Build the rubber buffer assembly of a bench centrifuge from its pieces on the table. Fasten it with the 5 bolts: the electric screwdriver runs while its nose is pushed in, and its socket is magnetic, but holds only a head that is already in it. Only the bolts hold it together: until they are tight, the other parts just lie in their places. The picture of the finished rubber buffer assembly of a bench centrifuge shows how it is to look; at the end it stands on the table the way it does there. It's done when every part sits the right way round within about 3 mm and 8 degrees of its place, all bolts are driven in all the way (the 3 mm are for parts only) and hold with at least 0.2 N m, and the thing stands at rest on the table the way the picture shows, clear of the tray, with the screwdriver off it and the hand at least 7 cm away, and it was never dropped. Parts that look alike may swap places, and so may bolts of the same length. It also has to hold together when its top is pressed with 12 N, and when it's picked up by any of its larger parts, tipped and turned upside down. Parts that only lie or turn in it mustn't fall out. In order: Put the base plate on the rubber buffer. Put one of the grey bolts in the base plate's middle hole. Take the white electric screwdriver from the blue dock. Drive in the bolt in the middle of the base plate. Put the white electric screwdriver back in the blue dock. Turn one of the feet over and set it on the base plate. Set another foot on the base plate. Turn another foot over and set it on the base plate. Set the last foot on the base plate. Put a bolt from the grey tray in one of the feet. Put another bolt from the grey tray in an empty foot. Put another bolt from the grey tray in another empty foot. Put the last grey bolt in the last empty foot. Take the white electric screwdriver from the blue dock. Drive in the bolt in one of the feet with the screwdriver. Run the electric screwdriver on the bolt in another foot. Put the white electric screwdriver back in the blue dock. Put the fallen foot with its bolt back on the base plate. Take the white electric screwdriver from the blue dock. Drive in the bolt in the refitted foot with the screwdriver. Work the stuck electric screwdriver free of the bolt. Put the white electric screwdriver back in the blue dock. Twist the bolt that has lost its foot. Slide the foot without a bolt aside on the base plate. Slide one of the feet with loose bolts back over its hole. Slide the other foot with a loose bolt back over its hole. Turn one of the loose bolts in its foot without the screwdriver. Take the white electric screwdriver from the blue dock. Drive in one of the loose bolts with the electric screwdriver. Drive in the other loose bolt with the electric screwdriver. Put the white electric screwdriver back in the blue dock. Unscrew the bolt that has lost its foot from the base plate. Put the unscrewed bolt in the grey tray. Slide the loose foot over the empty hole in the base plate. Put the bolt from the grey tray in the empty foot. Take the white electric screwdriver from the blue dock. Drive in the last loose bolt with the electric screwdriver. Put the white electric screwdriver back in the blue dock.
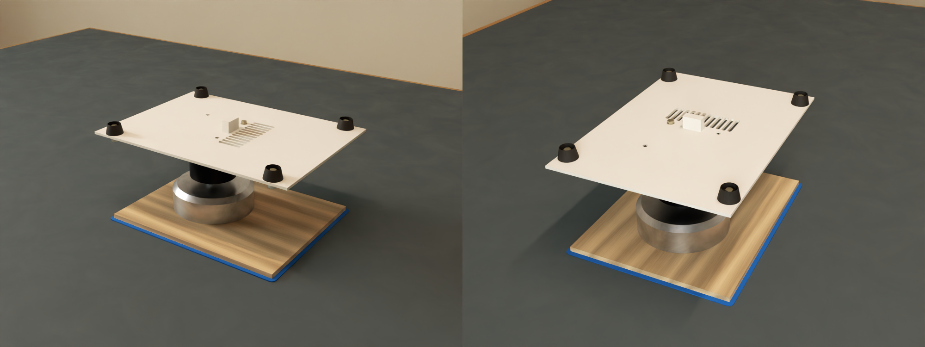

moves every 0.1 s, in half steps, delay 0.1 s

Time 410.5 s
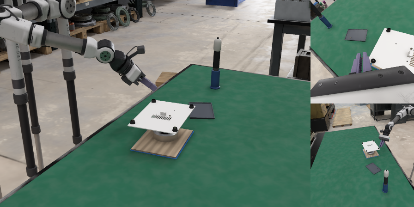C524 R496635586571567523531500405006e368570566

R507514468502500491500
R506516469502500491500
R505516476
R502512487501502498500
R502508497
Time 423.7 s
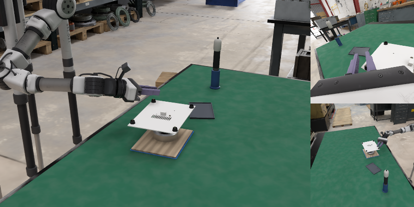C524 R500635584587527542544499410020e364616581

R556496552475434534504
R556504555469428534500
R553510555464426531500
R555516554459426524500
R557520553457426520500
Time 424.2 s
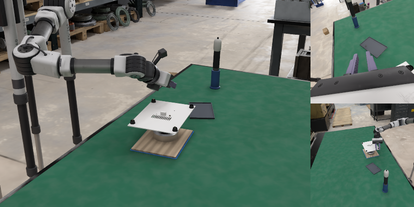C524 R513636597540560569587500451024e404594563

R557524551455426513500
R554526548454426508504
R549532545452426501500
R546538542451426495500
R541546541453426489500
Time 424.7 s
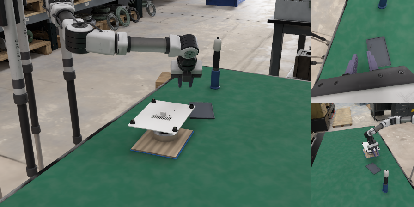C524 R527642609494587549599499514028e444580572

R537554538455428483500
R533562533458430479500
R528564526462434477500
R522564521470442477500
R515558514478454479504
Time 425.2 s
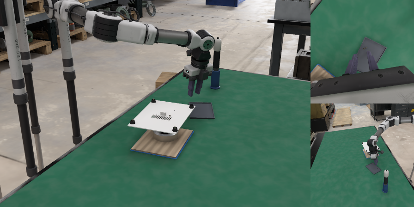C524 R535657618491599509573501568028e458578582

R508544509486468485500
R505528506493480490500
R503514502
hold
hold
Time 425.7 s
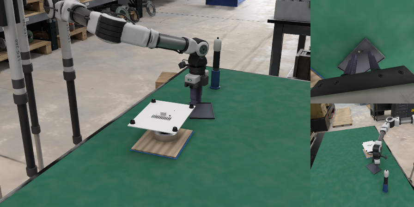C524 R537665620500600499557501582032e459579582

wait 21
R500500500500500500495
R500504500
R500510500500502500493
R497516500500502500504
R497518500500502500500
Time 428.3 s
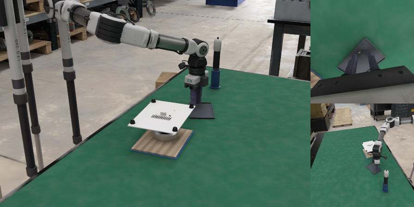C524 R537666620500600500558501581025e459580583

R497516500500502500500
R498512499500502500496
hold
R500504500
hold
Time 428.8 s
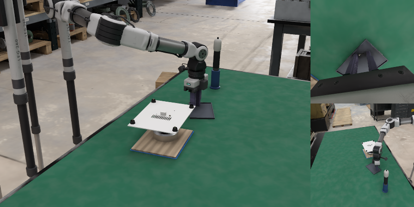C524 R536669619500600500559500581022e459581583

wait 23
R500502500
R501500498
R500500497
hold
R500502500500500500493
R500502500
hold
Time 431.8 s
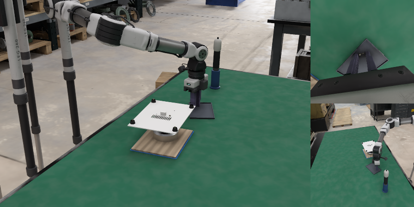C524 R536669619500600500559500581022e459581583

R500502500500500500504
R500502500500500500504
R500502500500500500504
hold
hold
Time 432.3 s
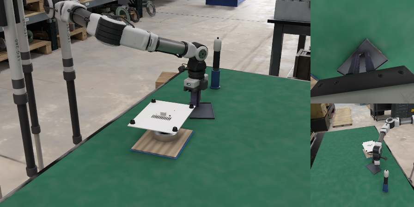C524 R536669619500600500559500581014e459581583

R500502500500500500504
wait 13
R500500500
R500498500
R500496500
R501492498500504500500
R502490497500512500500
R505490494500526500500
R507492490500544500500
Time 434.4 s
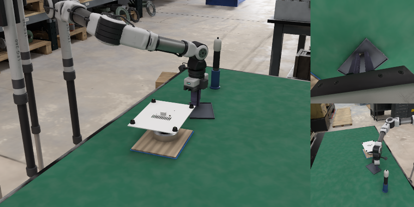C524 R536668619500600500563500577014e459580582

R511496488500560500500
R511502488500568500500
R508506489500566500500
R507508490498554499500
R506508492498538499500
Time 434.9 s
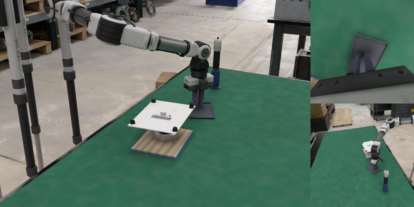C524 R539667616499600500593501536014e459581583

R504508495500522500500
hold
R500502500
hold
hold
hold
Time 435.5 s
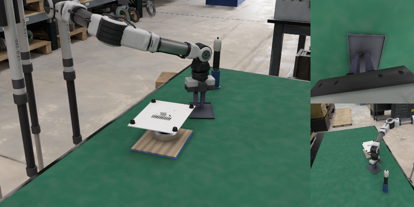C524 R539669615499600500597501523014e460582583

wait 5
R500500500500500500514
R500500500500500500510
hold
hold
hold
hold
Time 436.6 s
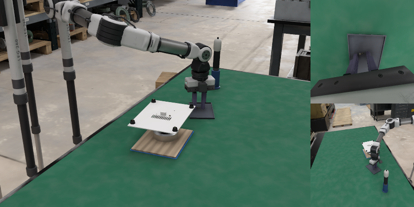C524 R539669615499600500597501523024e460582583

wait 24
R500498500
hold
R502494501
R502492501500502500500
R502486501504508501500
R500484500510514500500
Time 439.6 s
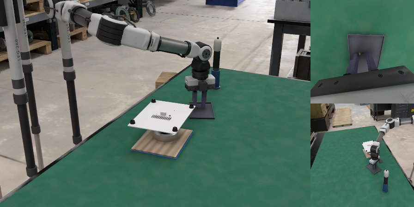C524 R540667615499600501598501521024e460581583

R500482497519526502500
R500482500526538502500
R500482500534550501500
R498484499541560496500
R498486499544566491500
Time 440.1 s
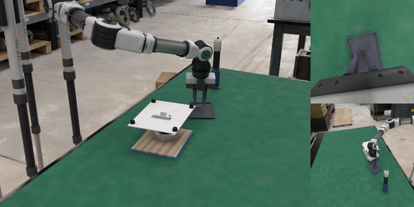C524 R540663615504597524599500486024e452586578

R497488500545566487500
R498488503544566481500
R498492503541568476500
R499494504537568471500
R498498506534566468500
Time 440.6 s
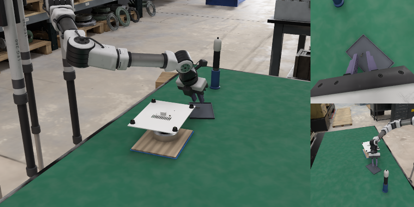C524 R539660615541580545574499433024e428598569

R496502505529564465500e394570500
R496506505525562464500
R495510506519554464500e408618548
R496510505514546468500
R499510502508534476500
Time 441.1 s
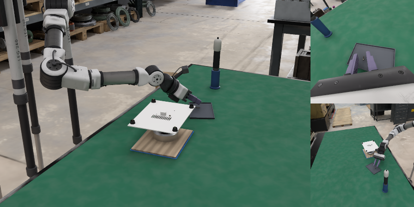C524 R538661616580553528534500406024e404623577

R501508498504524485500
R501508498500512493500
hold
hold
hold
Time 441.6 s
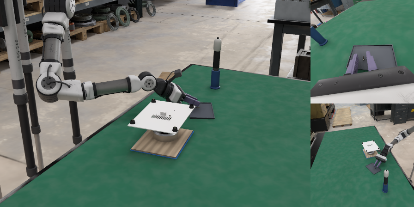C524 R538663616586547520523499403024e399634586

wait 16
R500500500500502500495
R500504500
R502510501500500500493
R503518500500498500504
R504520498500500500497
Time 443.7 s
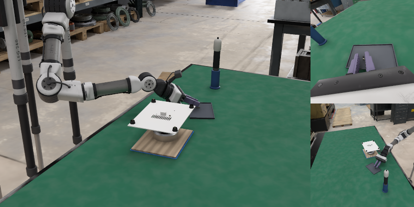C524 R538664616586547520523500403017e399635587

R502516497
R501510498
hold
hold
hold
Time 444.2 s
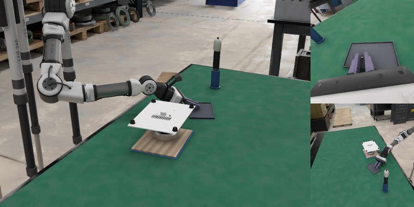C524 R539667616586547520522500403014e400635587

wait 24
R500500503
R500498503
R500498503
R500500500
R500502500500500500495
hold
R500502500500500500495
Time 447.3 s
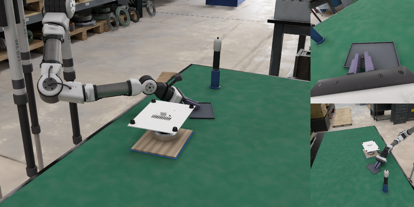C524 R539667616586547520522500403014e400636588

hold
hold
R500500500500500500497
hold
hold
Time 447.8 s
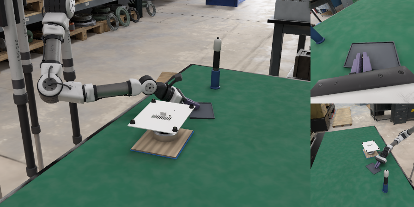C524 R539667616586547520522500403006e400636588

hold
R500500500500500500497
hold
hold
R500500500500500500504
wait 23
R500498500
R501494498
R501486498
R501478498500498503500
R498462496500498507500e509474474
R494446488498498513500
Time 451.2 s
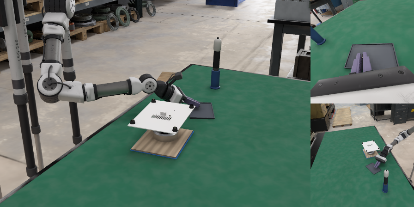C524 R539664616585548520523500403006e400633585

R491426473495498524500
R487416460492498534500
R485410446489496544500
R483418432487494550500
R478426416485494554500
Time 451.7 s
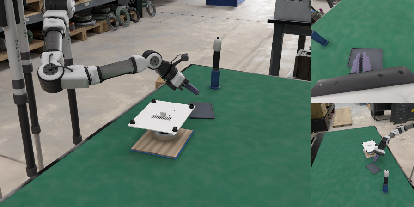C524 R536645607569570518525500403006e411609569

R472442404485494554500
R468462393486494552500
R468484393488496549500
R470500404489496542500
R475510426489498532500
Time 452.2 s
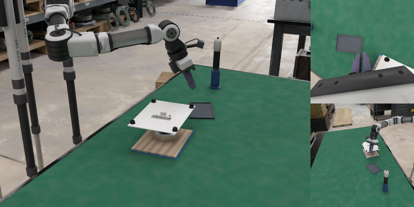C524 R529634583532594511530501405006e422584564

R484514448493498520500
R491512468496500509500
R496506485499500504500
R498502496499500502500
hold
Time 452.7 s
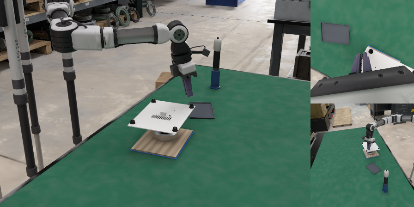C524 R526636573519598507531501405006e424581564

R500500500
hold
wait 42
R501502496
R504502488499500502500
R508506479
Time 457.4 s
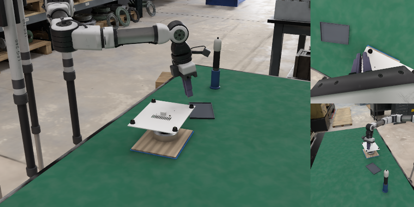C524 R526637572519598506531500405006e425581564

R512512474499500504500
R511516473
R508516479498500503500
R505514486
R504510495
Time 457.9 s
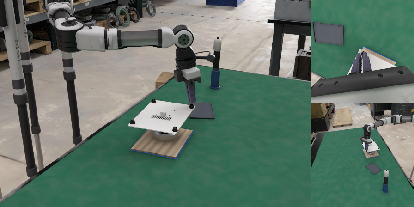C524 R529640566517598505531500405006e428581565

hold
hold
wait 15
R498502499
hold
R496504499
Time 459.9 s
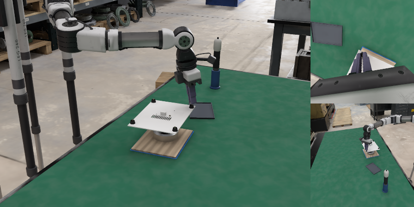C524 R529641566517598505531500405006e428582565

R497504500
hold
R498500499
hold
hold
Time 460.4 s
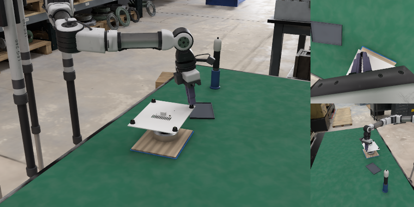C524 R528641566517598505531500405006e428582565

R498500499
hold
R498500499499500504500
R500500500498500513500
R502502501493500522500
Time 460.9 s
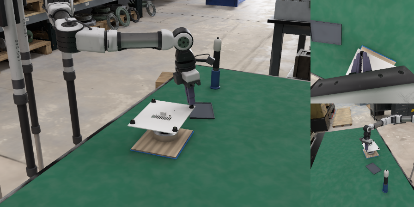C524 R528641566513599505531500405006e429581566

R502502501491500528500
R500502503490500530500
R500504503491500528500
R503504502491500528500
R503504502491500528500
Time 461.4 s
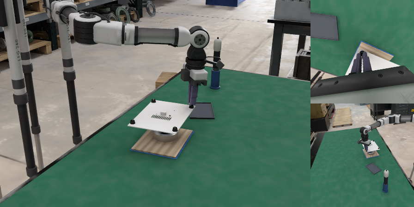C524 R528642566489599497531501405006e445576572

R506504502491500528500
R504504501491500526500
R504504501494500518500
hold
hold
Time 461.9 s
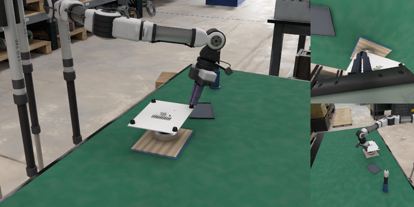C524 R529642567470595491531501405006e457575580

hold
R502504501
hold
hold
hold
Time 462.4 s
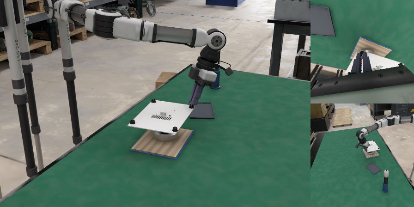C524 R529642567470595491531500405006e457575580

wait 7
R502502501
R500498500
R499492502501500496500
R498486503502500494500
R495484506505500484500
R494484511509500474500
R490486513511500466500
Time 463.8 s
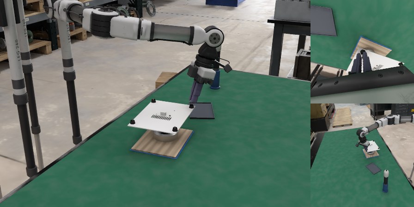C524 R528639568478597493531500405006e449574575

R490488517513500460500
R488492519514500458500
R491492518516500459500
R494492515513500467500
R497494510508500476500
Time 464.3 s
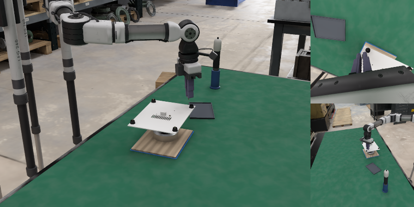C524 R526637572511599504531500405006e427579565

R498496506504500488500
hold
R500500500501500498500
hold
R500500500
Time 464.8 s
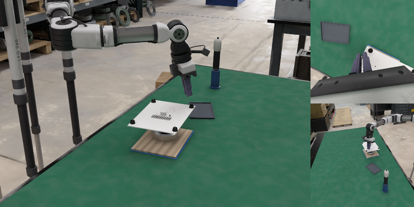C524 R526636573520598507531501405006e424580564

hold
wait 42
R503502492499500502500
R506504485
R510510477498500503500
R511514473
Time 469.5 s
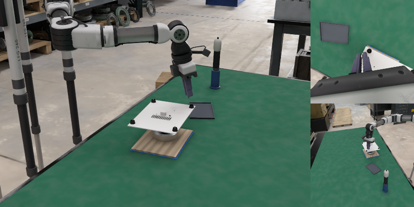C524 R526636571519598506531500405006e425580564

R511518473499500504500
R508516479
R506512489
R502508497
hold
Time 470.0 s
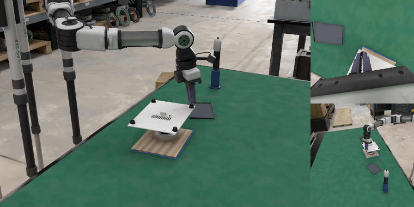C524 R528640566516598506531501405006e428581565

hold
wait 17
R498502499
R498504499
R498504499
R498504499
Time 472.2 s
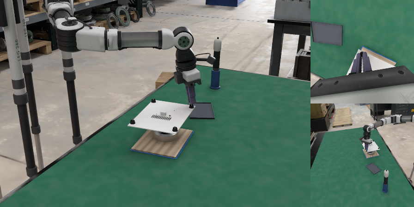C524 R528641566517598506531500405006e428581565

hold
hold
R499500502
hold
R498502499
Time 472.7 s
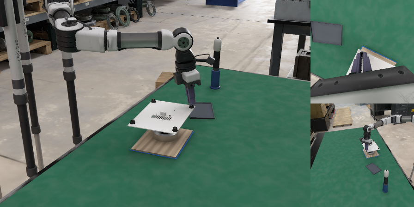C524 R528641566517598506531500405006e428581565

R500502497498500503500
R500502500496500512500
R502502501493500520500
R502502501492500527500
R502502501491500528500
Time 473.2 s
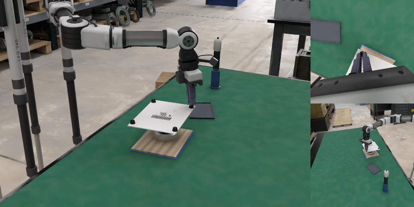C524 R528641566505600502531500405006e435578567

R502504501491500528500
R503504502491500528500
R503504502491500528500
R503506502492500527500
R504506501492500524500
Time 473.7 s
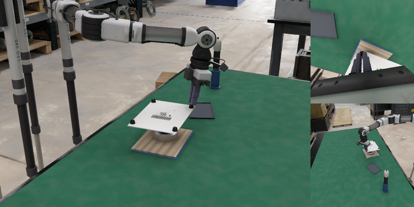C524 R529642566480598494531501405006e450575575

R504506501493500520500
R504506501496500512500
hold
hold
R503506500
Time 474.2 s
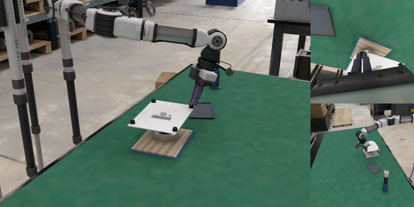C524 R529642566470595491530501405006e457575580

hold
hold
hold
hold
hold
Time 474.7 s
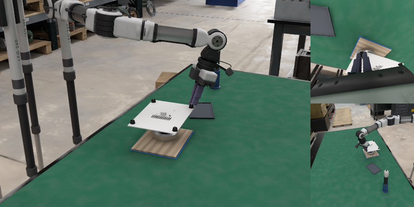C524 R529642566470595491530501405006e457575581

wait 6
R501502498
R500498500
R499492502502498494500
R498488506504498488500
R494484508506500479500
R490486513510500470500
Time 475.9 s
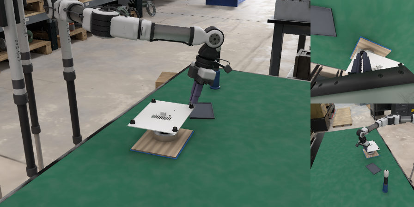C524 R529640567477597493531500405006e452574576

R490486517513500462500e408514446
R490488520514500458500
R492490521514500458500
R493486520513500462500
R494492515512500471500
